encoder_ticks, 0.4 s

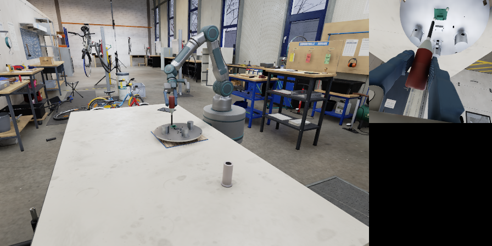R joints 1 15 122 56 50 -119, 489 153 197, 13 63 -77, -98 19 0, 37. Torso joints 87. Base. Camera 941 1381 530, -37 -87 -33, -92 39 1
2055,2215,3441,2680,2618,689,37,87,0,0,2048

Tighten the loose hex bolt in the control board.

2054,2221,3446,2690,2610,675,27,87,0,0,2048
